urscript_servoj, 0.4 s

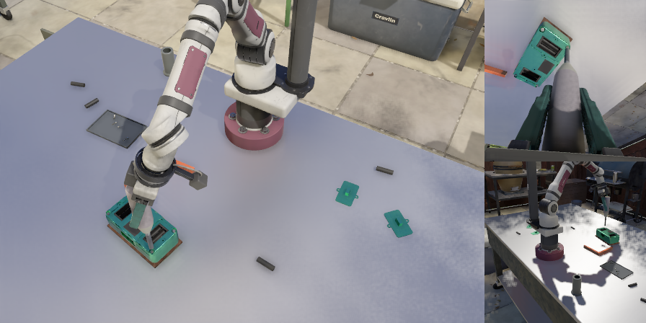R joints -12 32 84 -42 70 71, 479 14 201, 16 -31 -94, 92 38 3, 37. Camera 783 442 936, -54 -34 -77, -52 86 -1
servoj([-0.2021, 0.5631, 1.4731, -0.7408, 1.2250, 1.2471])
rq_move(136)

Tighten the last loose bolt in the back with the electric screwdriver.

servoj([-0.2274, 0.4359, 1.6213, -0.7385, 1.2286, 1.2470])
rq_move(168)
